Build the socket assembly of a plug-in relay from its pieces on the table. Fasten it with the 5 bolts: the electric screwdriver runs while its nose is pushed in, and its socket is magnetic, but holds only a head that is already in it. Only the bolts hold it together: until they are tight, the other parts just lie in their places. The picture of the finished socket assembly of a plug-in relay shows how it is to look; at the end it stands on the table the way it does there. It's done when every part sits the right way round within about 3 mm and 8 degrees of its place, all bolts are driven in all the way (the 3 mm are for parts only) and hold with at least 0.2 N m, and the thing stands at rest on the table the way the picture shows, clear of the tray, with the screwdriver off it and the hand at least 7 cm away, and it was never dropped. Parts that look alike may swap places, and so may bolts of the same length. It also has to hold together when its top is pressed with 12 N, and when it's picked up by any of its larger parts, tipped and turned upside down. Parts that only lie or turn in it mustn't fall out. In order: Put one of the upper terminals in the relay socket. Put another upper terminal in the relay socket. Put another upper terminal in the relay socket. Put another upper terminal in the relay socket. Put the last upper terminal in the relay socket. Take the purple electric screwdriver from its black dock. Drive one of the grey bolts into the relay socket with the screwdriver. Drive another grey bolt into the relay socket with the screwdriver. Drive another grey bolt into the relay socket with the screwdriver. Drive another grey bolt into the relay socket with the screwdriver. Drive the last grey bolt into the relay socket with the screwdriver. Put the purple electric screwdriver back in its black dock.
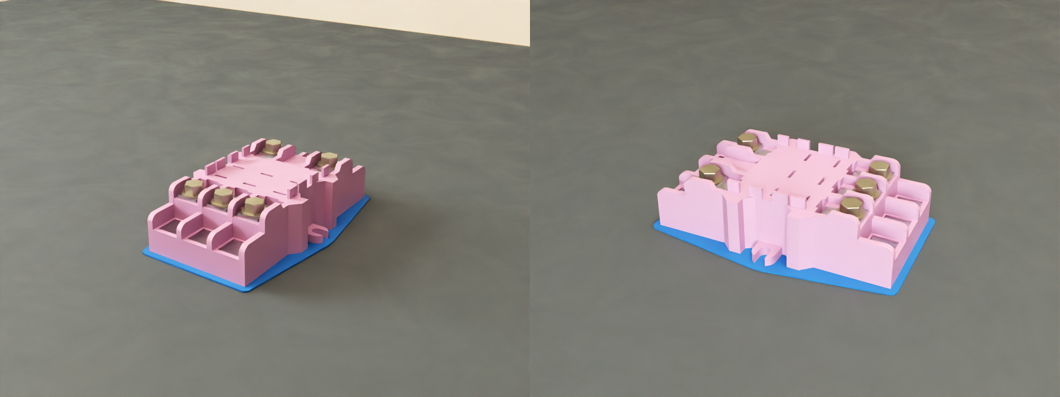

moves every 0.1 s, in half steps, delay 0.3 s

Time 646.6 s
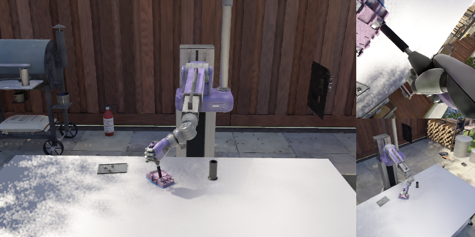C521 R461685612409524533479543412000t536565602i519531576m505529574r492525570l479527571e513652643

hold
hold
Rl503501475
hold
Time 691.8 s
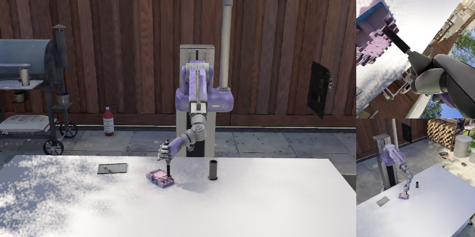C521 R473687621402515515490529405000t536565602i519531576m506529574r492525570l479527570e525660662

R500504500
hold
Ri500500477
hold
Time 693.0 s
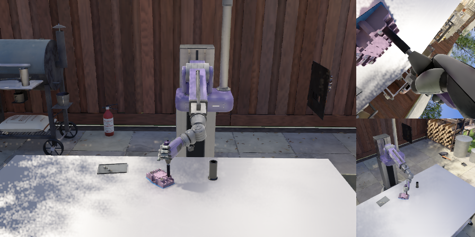C521 R473687621402515515490529405000t536565602i519531576m506529574r492525570l479527571e525660662

R504494501
R504492501
R503492500
R503490500m500499496
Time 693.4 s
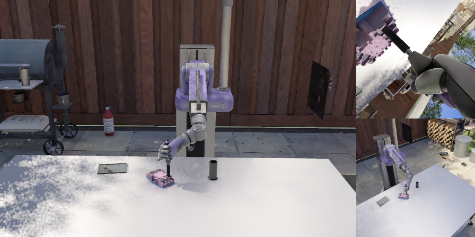C521 R474687621402515515490529405000t536565602i519531576m506529574r492525570l479527571e525660662

R503486500l503500479
R502482501i500499478
R500482500
R500482500
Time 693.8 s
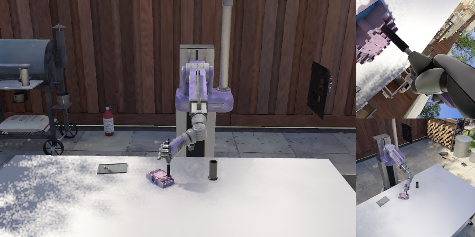C521 R474685620402513515490529405000t537565602i519531576m505529574r492525570l479527571e526660662

R500482500
R503482500l504500480
R501488498
hold
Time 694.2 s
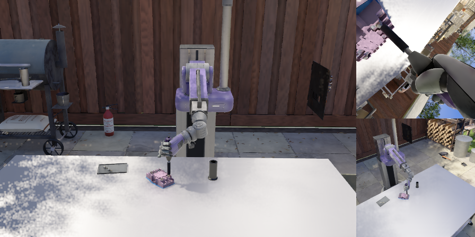C521 R474682620402514515490529405000t536565602i519531576m505529574r492525570l479527571e526657662

R499496502
Ri500499479r500503482
hold
hold
hold
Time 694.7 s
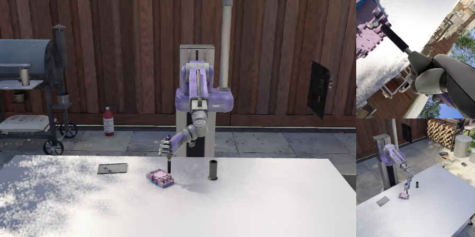C521 R475680620402514515490529405000t536565602i519531576m505529574r492525570l479527571e526655662

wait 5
Rm500500495l503500480
Rl504500480
Rl503500480
Rt497509494l504500480
Rl503500480
Rl504500480
hold
hold
hold
hold
Rl503500480
Rl504500480
Rl503500480
Rl504500480
hold
hold
hold
Rm501499496
hold
hold
Rt498509495l503500481
hold
hold
hold
Rm500500496
hold
hold
hold
hold
Rm499499495
hold
Rr500503481l504500481
hold
hold
Rm501499496
hold
hold
R499496502
R497492500i501500479
R488490503501500496500m500500495
R470492511501504488500
R449500520503506482500
R429514528505510476500
R412524533507512470500t497509494
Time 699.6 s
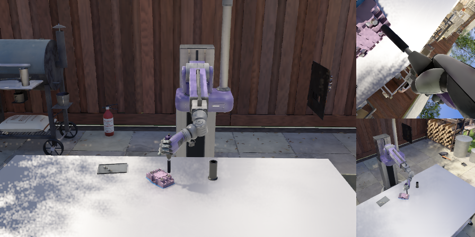C521 R474680620402514515490529405000t537565602i519531576m506529574r492525570l479527571e526654662

R402524533504514466500i500500479
R399522531504514466500
R399526531504514466500
R400528529506514465500
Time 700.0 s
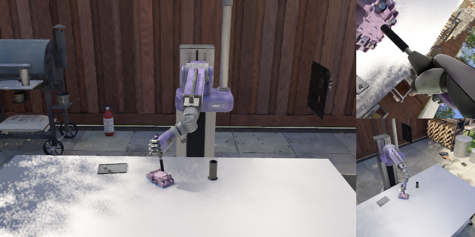C521 R461683625406527522488534407000t537565602i519531576m506529574r492525570l479527571e513650663

R403528532506516465500
R405528533504516466500
R404530534502514467500
R401530535503514465500
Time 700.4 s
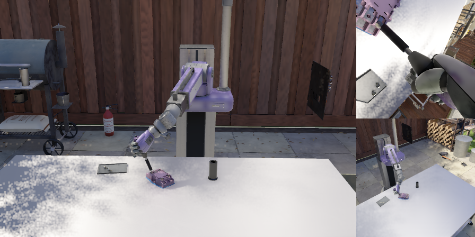C521 R441689631418547532487540409000t537566602i519531576m506529574r492525570l479527571e491647662

R398530535503514465500
R397532534504514466500
R403530536503514468500m500499496
R403528536502516467500
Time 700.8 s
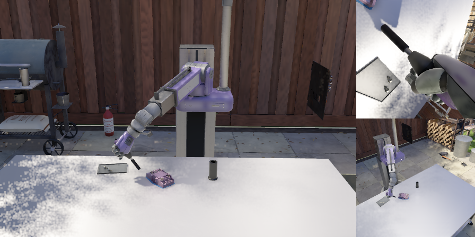C521 R422697638434563542488546412000t537566602i519531576m506529574r492525570l479527571e467646662

R404528534502516467500
R401530532502514467500
R398530533502514467500
R407530530501512471500
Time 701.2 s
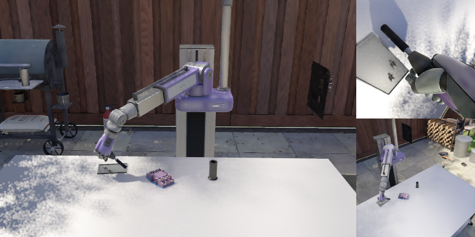C521 R402704645455574550490551415000t537566602i519531576m505529574r492525570l479527571e440647663

R429532523501510478500
R457530516500506486500t496508495
R480520508
R494510501
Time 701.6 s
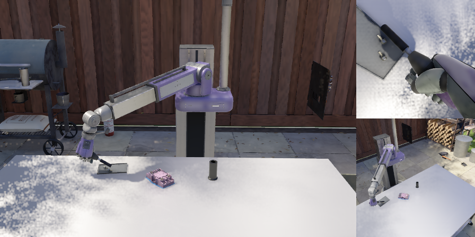C521 R383711652477581554494555416000t537566602i519531576m505529574r492525570l479527571e411651664

hold
hold
hold
Rl503500482
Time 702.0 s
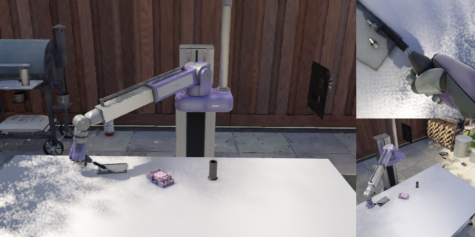C521 R377717654484582555496556417000t536566602i519531576m505529574r492525570l479527571e401655665

Rl504500482
hold
Rt498508495l503500482
hold
Rl504500482
Rl503500482
hold
hold
hold
Rl504500482
Rm500500495
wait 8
Rm501499496
hold
hold
hold
hold
hold
hold
hold
Rm500500495
hold
Ri501500480
hold
Rm500499496
hold
Rl503500481
Ri500500480
hold
hold
Rt497507496m499499495
hold
hold
Rl504500481
hold
Rm501500496
hold
Rt498507496
hold
R503498502
R504502505497496500500
R505504506497494500500
R506504509499492502500
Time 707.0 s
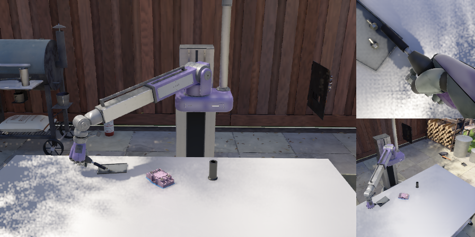C521 R377717653484582555495555417000t537565602i519531576m506529574r492525570l479527571e402655665

R505504506
R502506504
R502506501
R502506501
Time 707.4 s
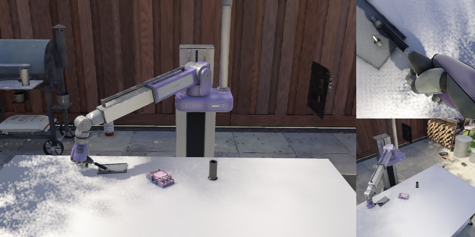C521 R378718655481582554498555416000t537565602i519531576m506529574r492525570l479527571e403656666

R502504501m500499495
R500504500
hold
hold
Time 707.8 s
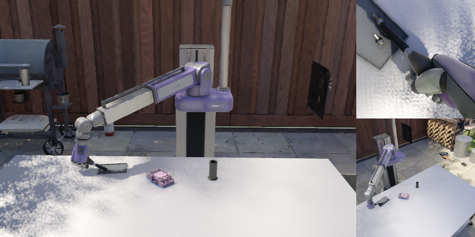C521 R378720655481582554499555416000t537565602i519531576m506529574r492525570l479527571e403658666

hold
hold
hold
hold
hold
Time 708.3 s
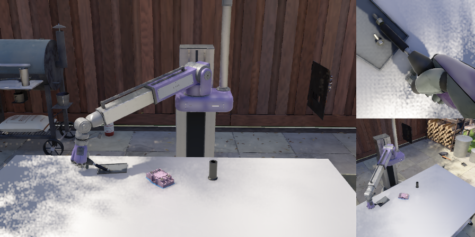C521 R378721655482582554500555416000t537565602i519531576m505529574r492525570l479527571e402659666

Ri501500480l503500481
hold
R502490501t497508495
R500482500
R503480500
R507486500
R510494500
R510496500m500499496
R507498500i500500480
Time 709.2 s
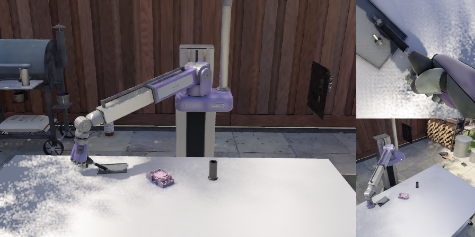C521 R378719655481582554499555416000t537565602i519531576m505529574r492525570l479527571e403657666

R507498500
hold
R506498499l504500481
R504498501
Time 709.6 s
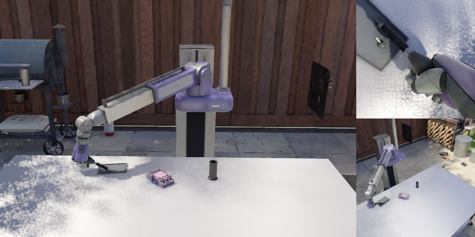C521 R379719655481582554498555417000t536565602i519531576m505529574r492525570l479527571e404657666

R504498501
R504498501
R507498500
hold
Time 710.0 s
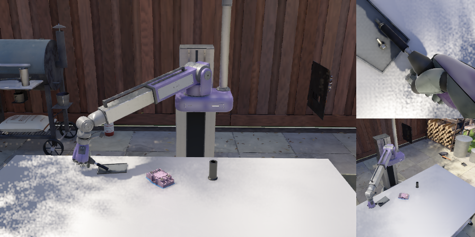C521 R380719654481582554498555417000t536565602i519531576m505529574r492525570l479527571e405657666

R504496501m501500495
R504498501
hold
R504498501
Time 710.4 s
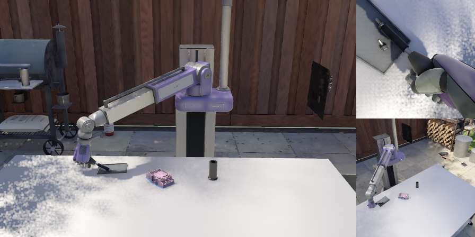C521 R381719654481582554498555417000t536565602i519531576m505529574r492525570l479527571e406657666

R506496499
R506498499
R504498501
R504498501m500499496
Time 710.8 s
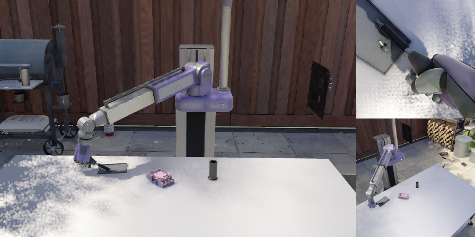C521 R381720654481582554499555416000t536565602i519531576m506529574r492525570l479527571e406658666

R506496502
hold
R504494501
R504494501
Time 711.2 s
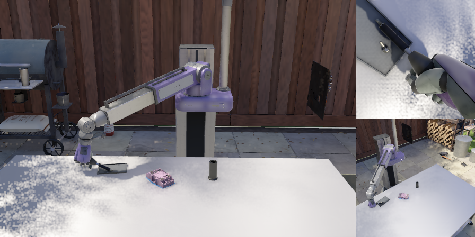C521 R382720654481582554499555416000t536565602i519531576m506529574r492525570l479527571e407658666

R506492499m500500495
R506492499
R506492499
R504492501t498508495
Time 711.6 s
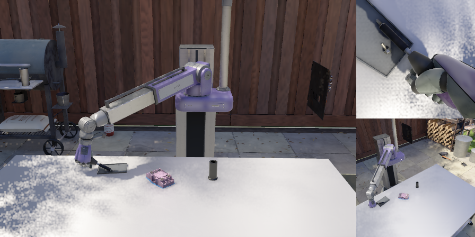C521 R383720654481582554499555416000t536565602i519531576m506529574r492525570l479527571e408658666

R504492501
R503490500
R501488498
R499484492l503500482
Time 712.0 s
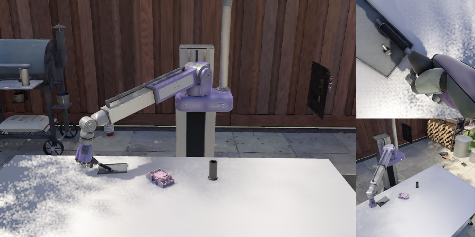C521 R384719654481582554498555417000t537565602i519531576m506529574r492525570l479527571e408657666

R498480486m499499496
R496480482
R494482484
R495486489
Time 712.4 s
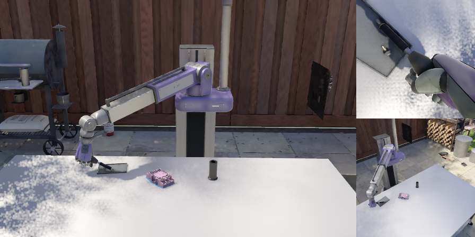C521 R383717653481582554498555416000t537565602i519531576m506529574r492525570l479527571e408656665

hold
Rm501499495
hold
R503496500t497508495
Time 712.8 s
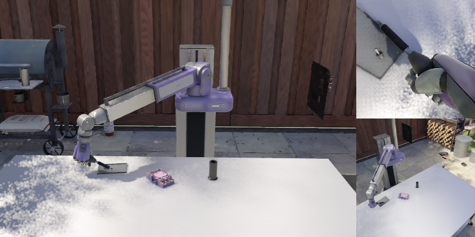C521 R382714650481582554498555417000t537565602i519531576m505529574r492525570l479527571e407653662

Ri501500480l504500481
hold
hold
hold
hold
R502496501
hold
Ri500500480
hold
Rm500500496
hold
hold
hold
hold
hold
hold
hold
Rl503500482
hold
hold
hold
hold
hold
Rm500499495
hold
hold
Rl504500481
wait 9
Rm501499496
hold
R503494500
R507488500
R520478500501500506500
R543464499501502516500
R568456495503502524500l503500481
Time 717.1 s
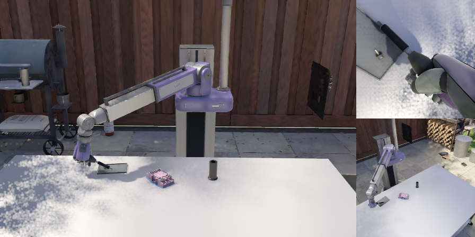C521 R382714650481582554498555417000t537565602i519531576m506529574r492525570l479527571e407653662

R592454492503504530500m500500495
R604452489507504535500
R611448486509506536500
R608448484509504536500
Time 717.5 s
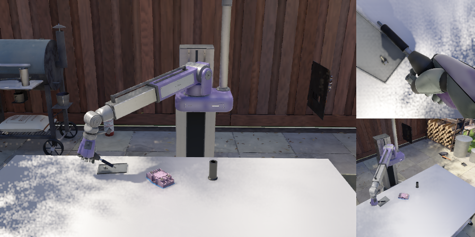C521 R390709649474579555493556417000t537565602i519531576m506529574r492525570l479527571e419649662

R607456485509504536500
R603460487512506535500
R604458486512506535500m500499495
R607454485514506535500
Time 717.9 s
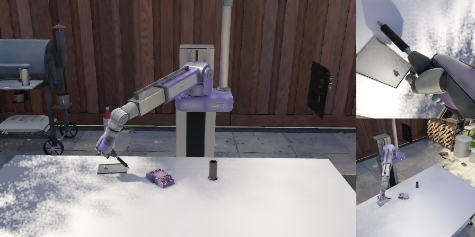C521 R410699647457567560476556421000t537565602i519531576m506529574r492525570l479527571e449644659

R608452486516506533500
R607454485516506533500
R603454487516506533500i501500480
R595456487517506532500
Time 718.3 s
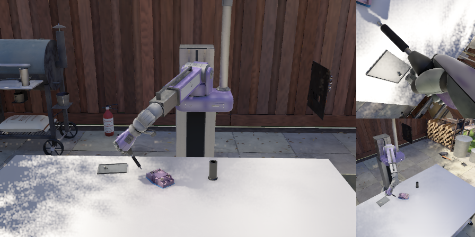C521 R431690644444550567459554426000t537565602i519531576m506529574r492525570l479527571e477644654

R581466489517506527500m499500496l504500481
R565482492514504522500
R542502496510504514500
R522514501
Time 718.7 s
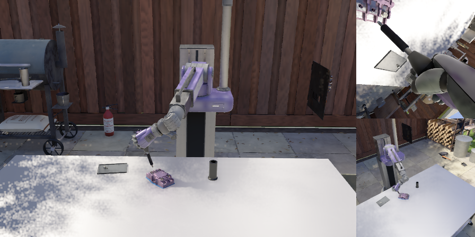C521 R451680642437528573445549433000t537565602i519531576m506529574r492525570l479527571e501645648

R506516502m500499496
R500512503i500500480
Rm501499496
hold
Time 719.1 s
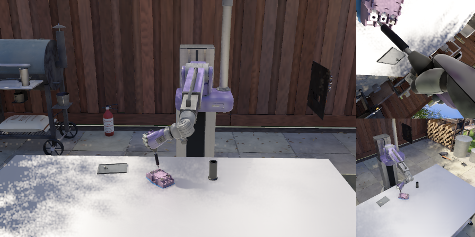C521 R461679640436515575437547438000t537565602i519531576m505529574r492525570l479527571e511650644

hold
hold
hold
hold
hold
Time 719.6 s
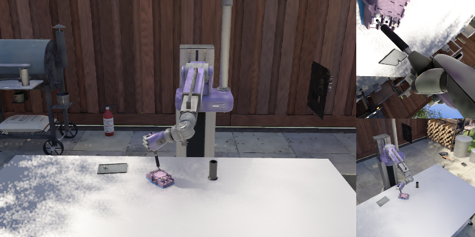C521 R461681641437515576437547438000t537565602i519531576m506529574r492525570l479527571e511652644

hold
hold
Rm500500495
hold
hold
hold
hold
Rl503500482
hold
hold
hold
hold
hold
hold
hold
Rm500499496
hold
Rl504500481
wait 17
Rl503500482
hold
hold
hold
hold
Rm501500495
hold
hold
Rt497507496
Rm500500496l504500481
hold
hold
hold
hold
hold
Rm499499496
hold
hold
hold
hold
hold
Rm501500495
hold
Ri501500481
hold
Rt498507495l503500482
Rr500502481
R499500502
R495504504t498507496
R495508504m500499496
R497508505
R500506503
R499504502l504500482
hold
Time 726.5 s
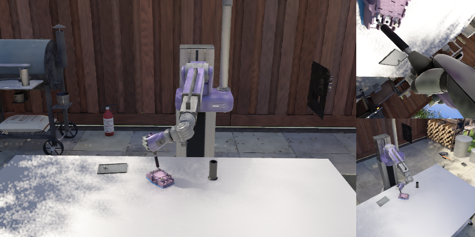C521 R460682641437515576437547438000t537566601i519531576m506529574r492525570l479527571e511653644

R497502500
R496502499500500500500i500500481
hold
R496498499t497507496
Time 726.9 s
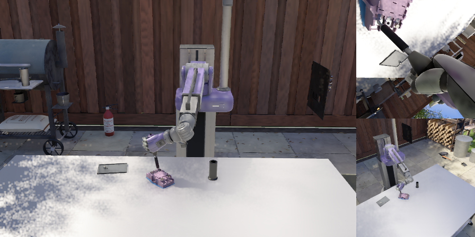C521 R460683641437516576437547438000t537565601i519531576m506529574r492525570l479527571e511653644

R497496498
R497498498
hold
R497500500
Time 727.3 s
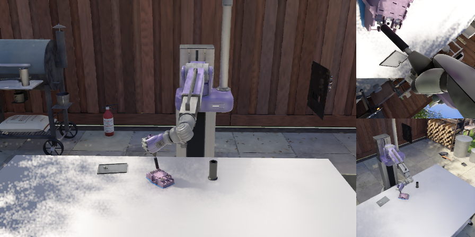C521 R460684640437515576438548438000t537565601i519531576m506529574r492525570l479527571e510654643

R499500502
hold
hold
hold
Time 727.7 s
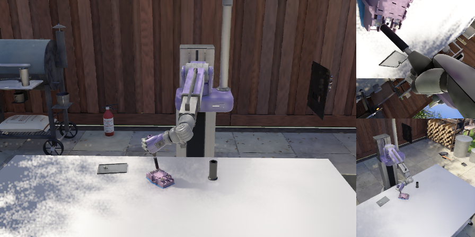C521 R459684640436515576438548438000t537565602i519531576m506529574r492525570l479527571e510654643

hold
hold
Rl503500482
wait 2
R500498503498500503500m500500495
R508498506494500508500
R515498510491500513500
R518496516487500515500
R520496520487500515500
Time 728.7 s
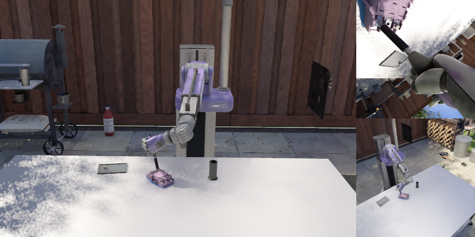C521 R460684640436515575438547438000t537565602i519531576m506529574r492525570l479527571e510654643

R520496520487502515500
R517498517488502513500
R509500511
R502502504496500502500
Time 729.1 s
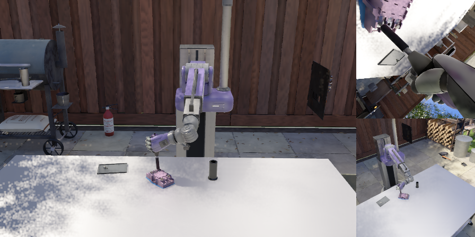C521 R464684643434514574434536434000t537565602i519531576m505529574r492525570l479527571e515656647

R499502502
R500502503l504500481
Rt497508496
hold
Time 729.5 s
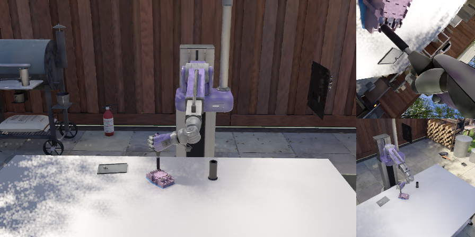C521 R465684645434514574432529433000t537565602i519531576m505529574r492525570l479527571e518659650

Rm500499496
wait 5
R499500502
R497502500
hold
R499502502
R500504503t497508494
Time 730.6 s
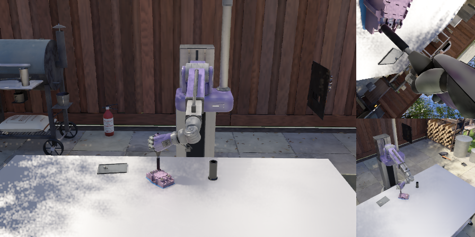C521 R465684645434514574431529433000t537565602i519531576m505529574r492525570l479527571e518659650

hold
R499502504
R498502503
hold
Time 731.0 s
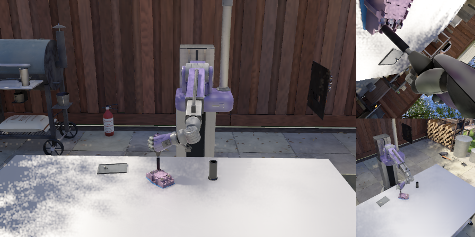C521 R465685645434515574432529433000t536565602i519531576m505529574r492525570l479527571e518659650

R496504502
Rt498507496l503500482
R496504499r500503482l504500482
hold
